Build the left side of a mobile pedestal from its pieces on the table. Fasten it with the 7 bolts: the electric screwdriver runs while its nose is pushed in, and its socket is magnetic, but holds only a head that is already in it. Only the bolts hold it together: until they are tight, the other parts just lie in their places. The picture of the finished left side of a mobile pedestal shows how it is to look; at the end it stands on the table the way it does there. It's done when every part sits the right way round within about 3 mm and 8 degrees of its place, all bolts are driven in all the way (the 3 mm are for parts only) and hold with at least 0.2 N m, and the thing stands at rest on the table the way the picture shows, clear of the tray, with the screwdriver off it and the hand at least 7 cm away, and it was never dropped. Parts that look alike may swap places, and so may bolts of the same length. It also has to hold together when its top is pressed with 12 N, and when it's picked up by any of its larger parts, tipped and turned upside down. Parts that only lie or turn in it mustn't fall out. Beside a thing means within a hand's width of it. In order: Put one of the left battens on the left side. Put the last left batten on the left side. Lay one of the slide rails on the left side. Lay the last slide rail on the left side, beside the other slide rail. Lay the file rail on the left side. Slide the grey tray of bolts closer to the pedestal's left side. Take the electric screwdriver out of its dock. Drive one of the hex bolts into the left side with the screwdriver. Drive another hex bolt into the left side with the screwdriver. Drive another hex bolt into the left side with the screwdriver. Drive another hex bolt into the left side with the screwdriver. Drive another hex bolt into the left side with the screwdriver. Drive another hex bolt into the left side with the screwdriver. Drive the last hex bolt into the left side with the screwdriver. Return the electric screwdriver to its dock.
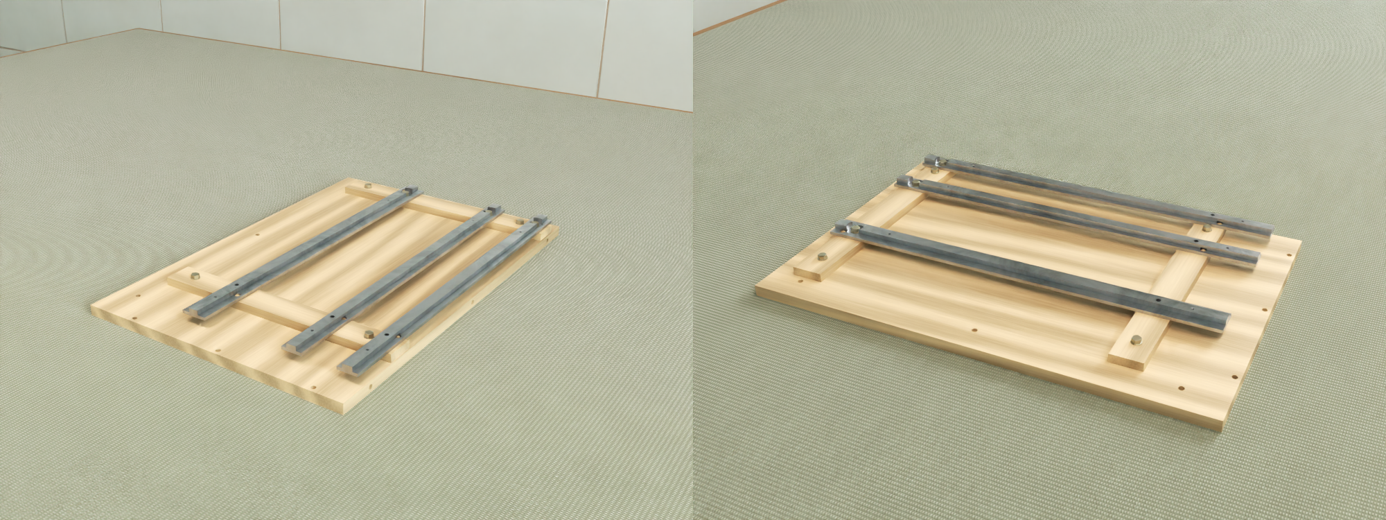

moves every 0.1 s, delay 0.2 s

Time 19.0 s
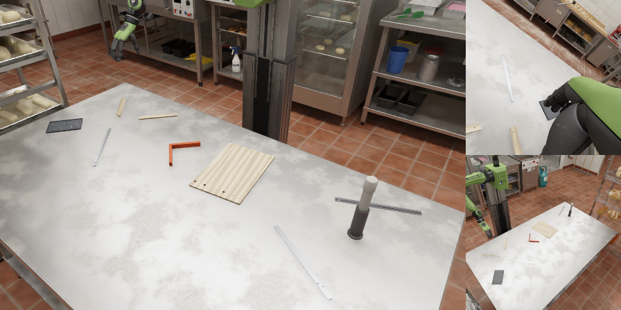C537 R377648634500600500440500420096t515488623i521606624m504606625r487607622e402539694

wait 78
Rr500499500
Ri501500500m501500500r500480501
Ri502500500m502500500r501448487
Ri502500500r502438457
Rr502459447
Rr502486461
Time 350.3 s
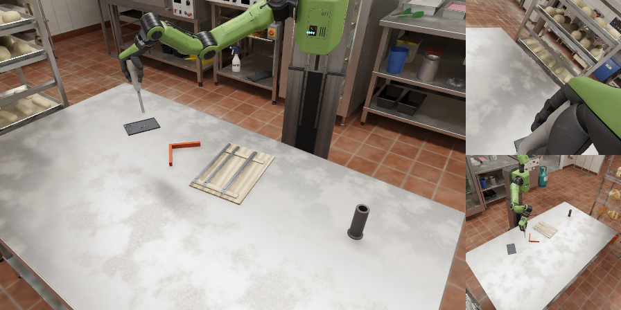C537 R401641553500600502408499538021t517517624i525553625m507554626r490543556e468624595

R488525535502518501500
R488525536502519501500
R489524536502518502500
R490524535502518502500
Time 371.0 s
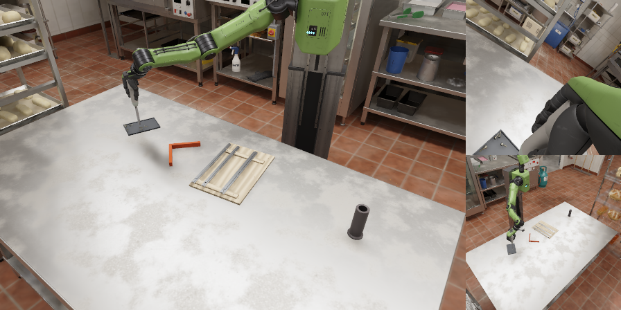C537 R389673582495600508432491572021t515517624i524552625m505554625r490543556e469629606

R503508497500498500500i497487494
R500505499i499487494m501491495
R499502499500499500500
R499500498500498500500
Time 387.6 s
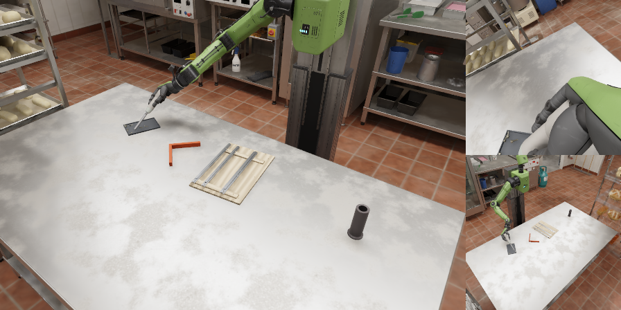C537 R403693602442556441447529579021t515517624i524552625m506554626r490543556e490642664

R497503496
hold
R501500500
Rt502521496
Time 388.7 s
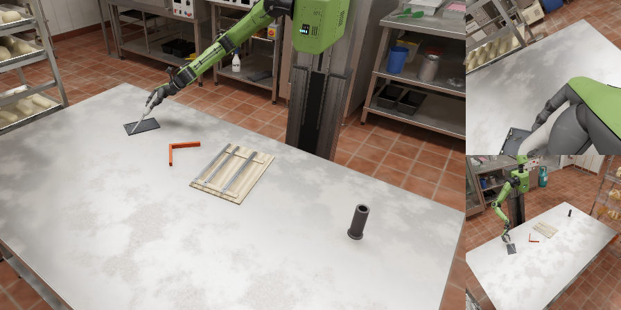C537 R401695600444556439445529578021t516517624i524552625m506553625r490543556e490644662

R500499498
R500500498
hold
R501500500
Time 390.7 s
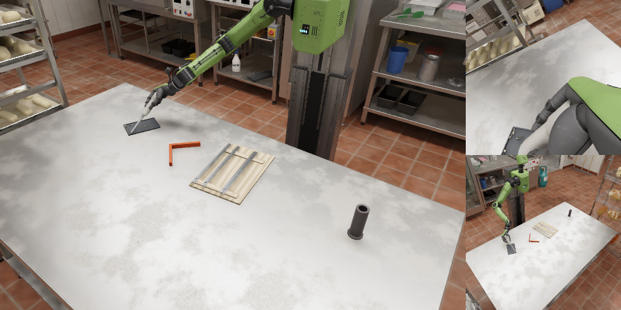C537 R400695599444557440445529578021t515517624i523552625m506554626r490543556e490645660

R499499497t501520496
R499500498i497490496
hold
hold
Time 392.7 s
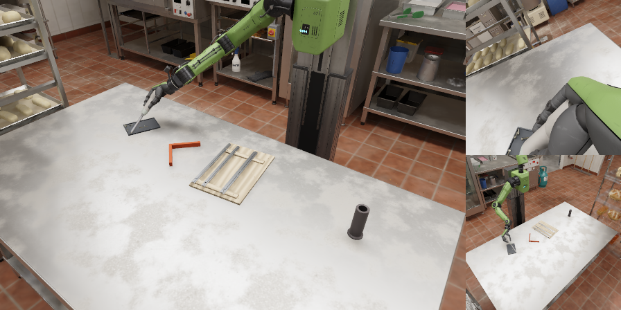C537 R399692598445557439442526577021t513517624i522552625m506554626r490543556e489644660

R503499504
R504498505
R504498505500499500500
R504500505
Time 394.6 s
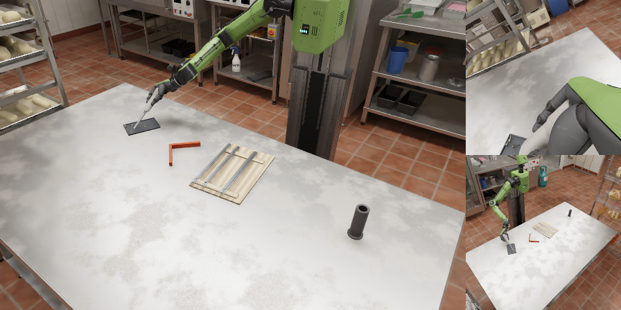C537 R401692604444557439441525577021t514517624i522552626m506554626r490543556e489639667

Rm500489494
hold
hold
Ri499490496
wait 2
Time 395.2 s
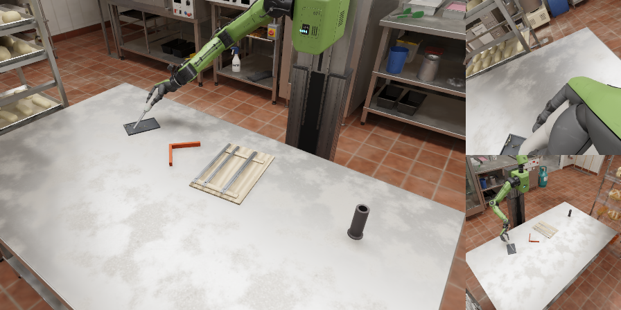C537 R401692604444557439441525577021t515517624i523552625m507554626r490543556e489639667

hold
Rt503521496
hold
hold
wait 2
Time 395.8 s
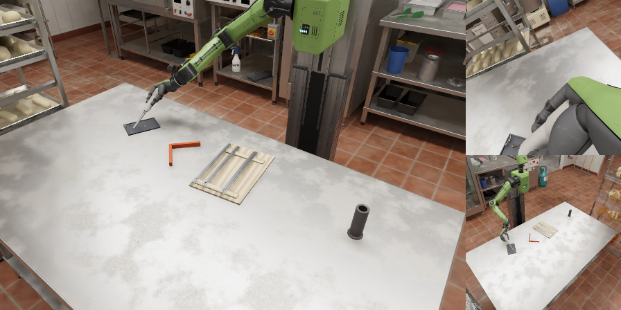C537 R401692604444557439441525577021t515517624i524552625m508554626r490543556e489639667

hold
R501497500t503521496
R501491500e500492500
R501483500e501484499
R501476500e501477499
R501474500e500475499
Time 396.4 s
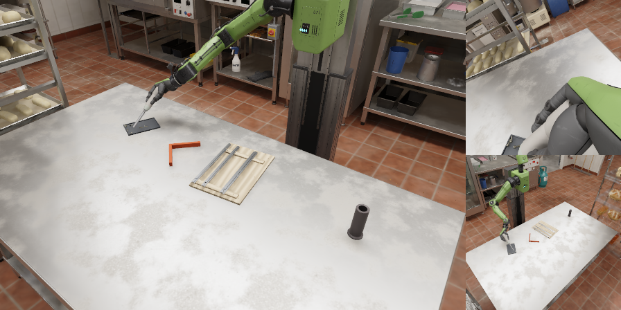C537 R401689604444557439441525577021t516517624i524552625m508554626r490543556e489635667

R501475500i497491496e500476499
R500481500t503521496
R500490500e501490499
hold
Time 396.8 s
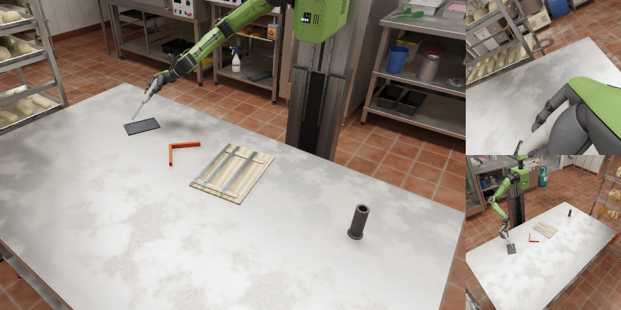C537 R401679604444556439441525577021t516517624i524552625m508554626r490543556e488626667

hold
hold
hold
hold
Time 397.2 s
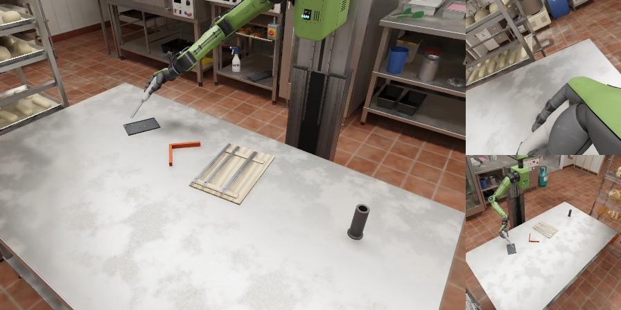C537 R401678604444557439441525577021t516517624i523552625m508554626r490543556e489625667

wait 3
R502499499
R503500494499501499500
R505501489497502499500t503521496m498488494
R508502483496503498500
R510502478495504497500
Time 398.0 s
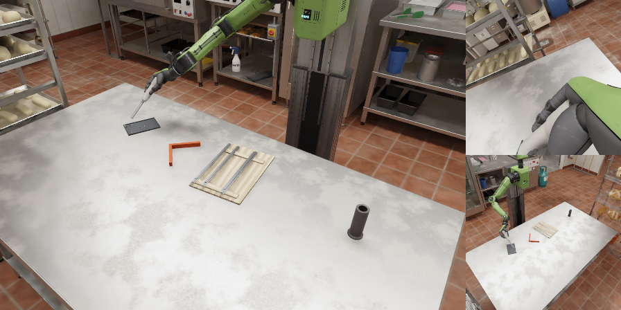C537 R402679602444556439442527577021t516517624i523552625m507554626r490543556e489627665

R514504470493506495500
R517505463491507494500
R519504459490507492500
R519503458490507492500
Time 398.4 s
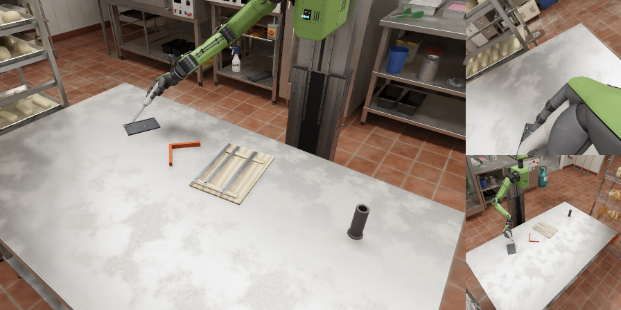C537 R407680590443554438451538578021t516517624i523552625m507554626r490543556e492635656

R518502458490507492500
R516501461491507492500
R514500467492505493500m498488493
R512500475494504494500
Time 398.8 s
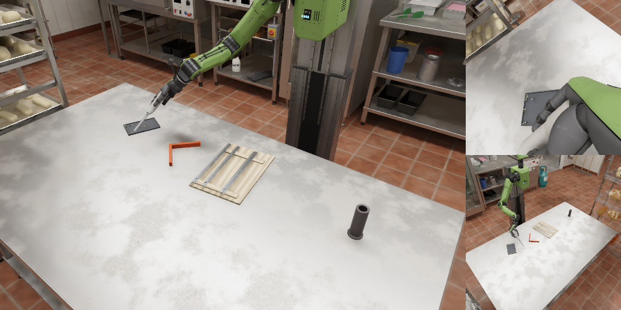C537 R414681573443552436464554576021t516517624i523552625m507554626r490543556e496644641

R509501483496502496500
R506500488497501497500i498491496
R505500491498501498500
R504500492498501498500
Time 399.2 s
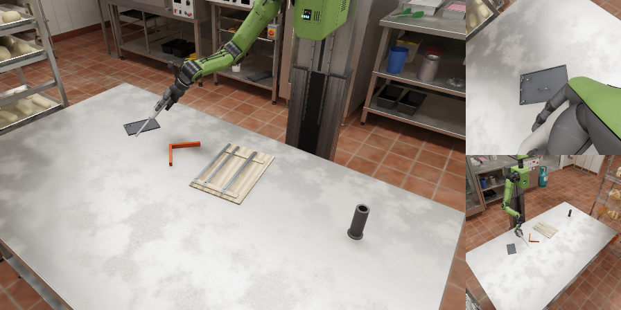C537 R417682565443551435471561574021t516517624i524552625m508554625r490543556e498646634

R503500495i498492497
hold
hold
hold
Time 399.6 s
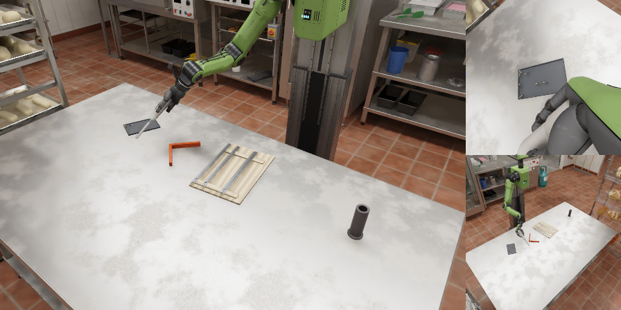C537 R418682563444551435473563573021t517517624i524553626m508554626r490543556e498647632

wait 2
Rt501520496
B500500498
R499499505500502500500 B500500486
R496500517501504501500 B500500468
R493502532501507502500 B500500451
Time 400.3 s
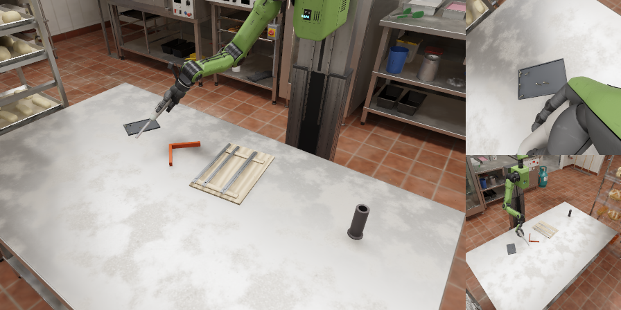C537 R418682566442551436474563574021t517517624i524553625m508554626r490543556e498646633

R494502538501508503500 B500500443
R497501530501506502500 B500500445
R500499511 B500500456
R501498488499498499500 B500500474
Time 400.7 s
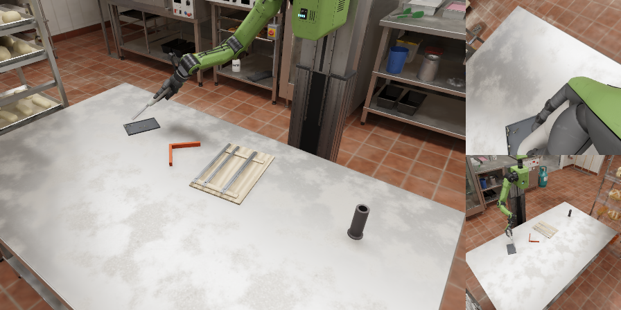C537 R411683606427550454492561579021t517517624i524553626m508554626r490543556e502644656

R501497469499494498500
R501496462498492498500
R501497469499493498500
R502498482499496499500
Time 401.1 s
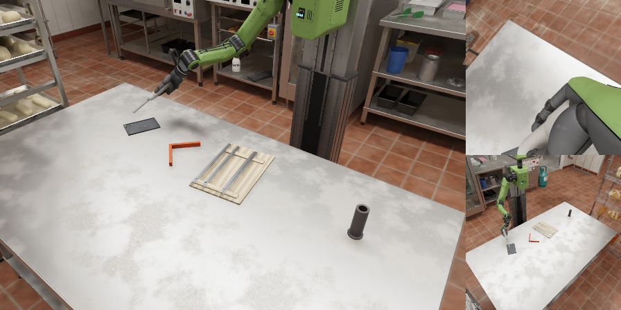C537 R410682605429551452491562578021t517517624i524553626m508554626r490543556e503646654

R502498492
hold
hold
hold
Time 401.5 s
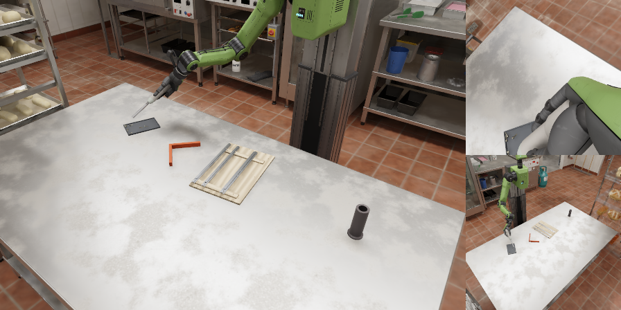C537 R411682600431551449489563577021t517517624i524553626m508554626r490543556e503647650

Ri498492497
hold
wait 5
R501502500i498493497
R501505500
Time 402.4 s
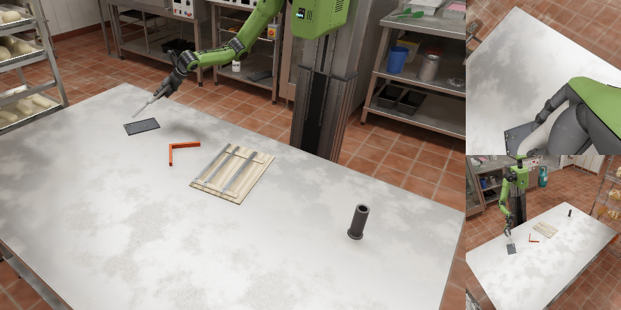C537 R411682599431551448489563577021t517517624i525553626m508554626r490543556e503647650

R501504500
R501501500500500500500
hold
hold
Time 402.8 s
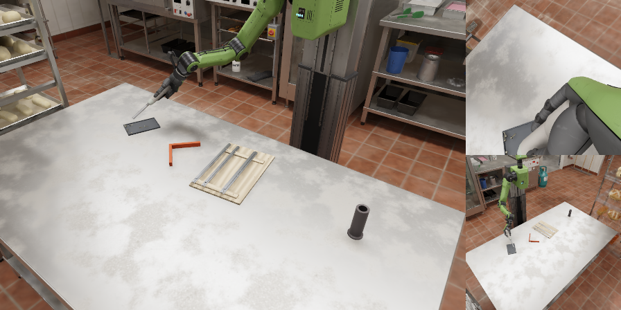C537 R411683600432551448489563577021t517517624i525552625m508554626r490543556e503647650

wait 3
R501501500
R501507500e500507499
R501515499e500517499
R500522499e500524499
R500523499e499526499
R501521499e500523499
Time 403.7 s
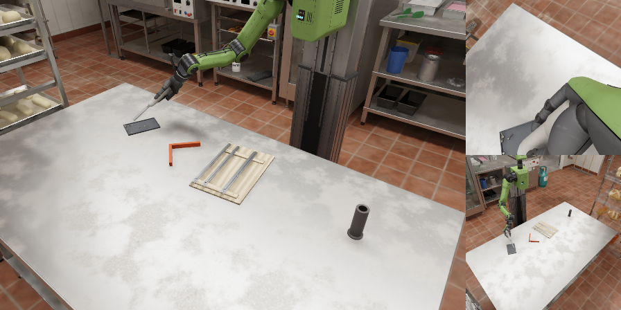C537 R411688600432551448489563577021t517517624i525552625m508554626r490543556e504653650

R501514499
R501506500
hold
hold
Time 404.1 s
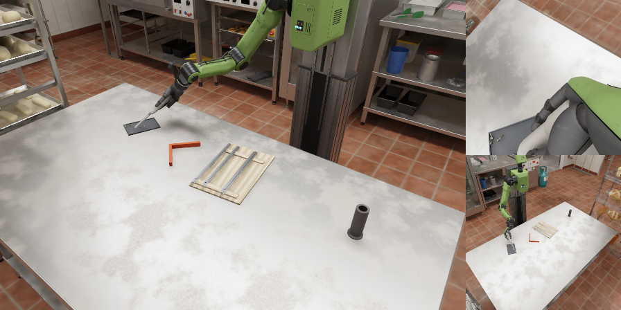C537 R411696600432551448489563577021t517517624i525552625m508554626r490543556e504659650

hold
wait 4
Rt502520496
hold
hold
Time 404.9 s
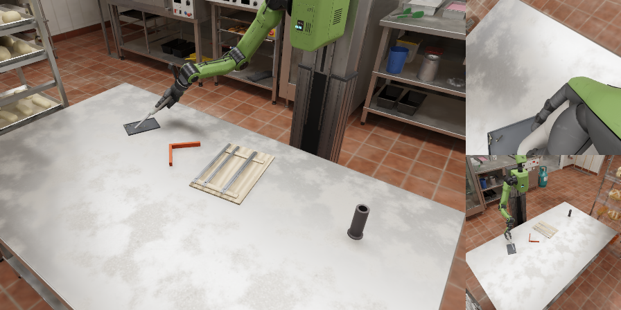C537 R411696600432551448489563577021t517517624i525552625m508554626r490543556e504658650

hold
hold
Rt501520496
hold
hold
Ri497494498
hold
hold
Ri498492497
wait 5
Ri498493497
hold
hold
hold
hold
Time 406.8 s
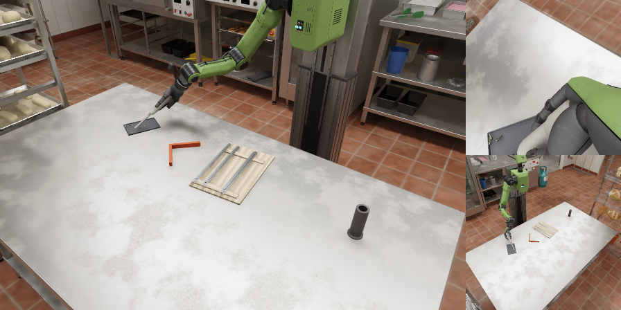C537 R411696600432551448489563577021t517517624i524553625m508554626r490543556e504658650

R499502497500500500500
R496506494499499499500
R495508492t500520496
R494506493499499499500
R496503495
R498501498t501520496
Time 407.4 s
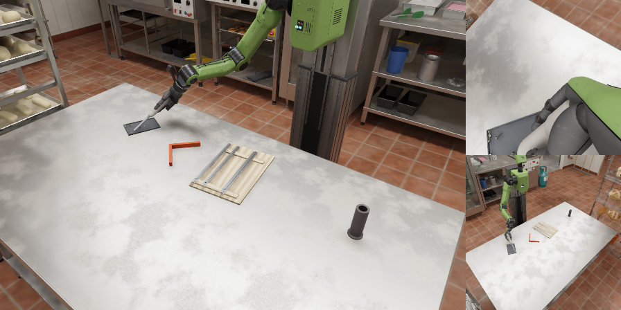C537 R409699597433552447489564576021t517517624i524553625m508554626r490543556e503659646

hold
hold
hold
hold
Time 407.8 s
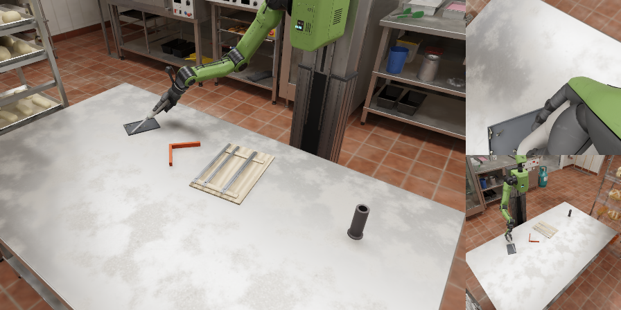C537 R408699597433551446489564576021t517517624i524553625m508554626r490543556e502658646

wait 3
R500499499
hold
R499499498501500499500
R499499498
R499499498
R499499498
R498498498t500520496
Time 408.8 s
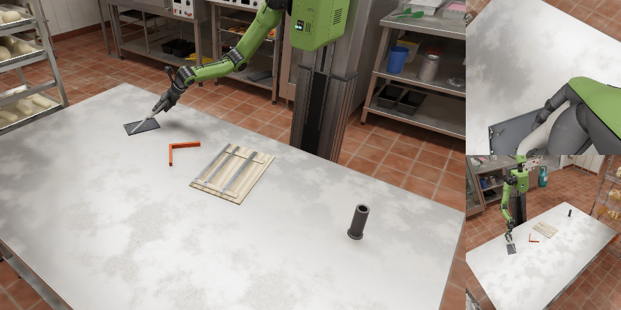C537 R408699596433552447489564576021t517517624i524553625m508554626r490543556e502658645

R498498498501500499500
hold
hold
hold
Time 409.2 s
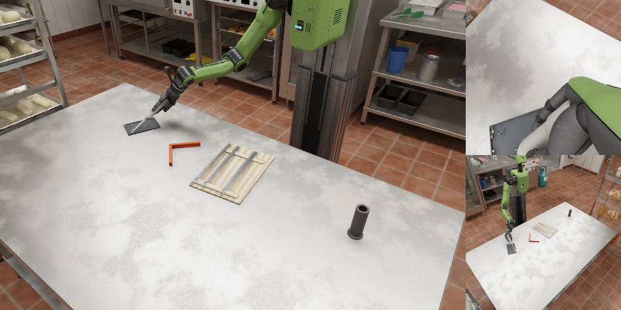C537 R407698596434553447490564576021t517517624i524553625m508554625r490543556e501658644

R499500499
hold
hold
hold
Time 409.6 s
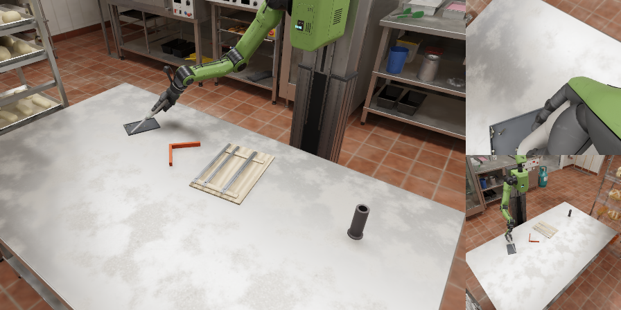C537 R407698596434553447490564577021t517517624i524553625m508554625r490543556e501658644

hold
R499500499500499500500
R498500500501498501500
R497499501501498501500
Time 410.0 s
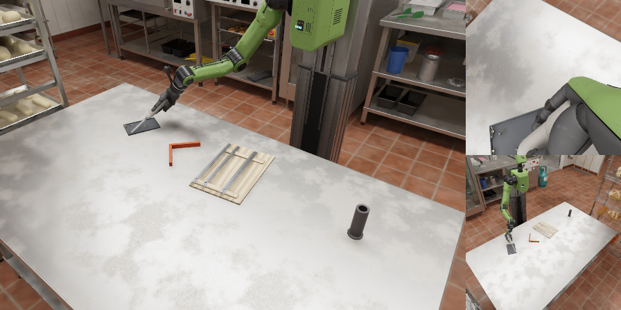C537 R407698596434553447489564577021t517517624i524553625m508554625r490543556e501658644

R497498500
R498497499501499500500
R499495498
hold
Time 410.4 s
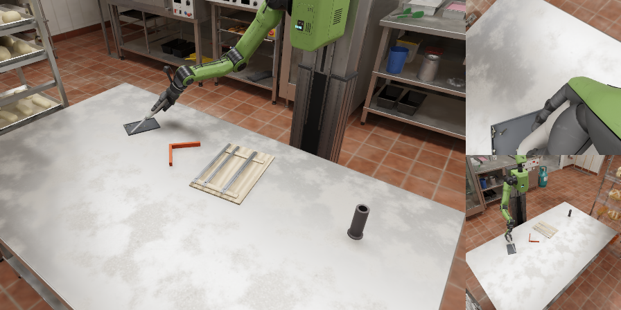C537 R407698596434553446487563577021t516517624i524553625m508554625r490543556e501658644

R499497499
hold
R500498500m497487493
R502498501t502520496
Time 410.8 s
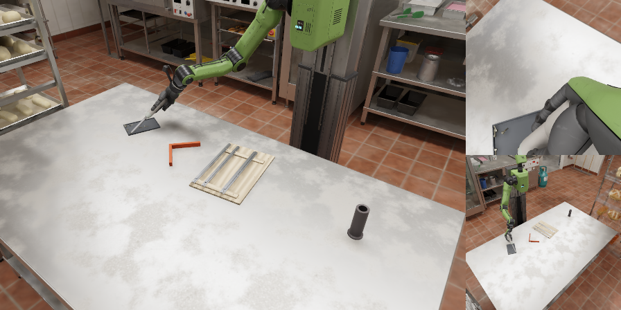C537 R406697596435554446487562578021t516517624i524553625m508554626r490543556e500658644

R503498502500500501500
R504499503500499501500m501490495
R505498503t501519496m502491495
R505498504i498492497
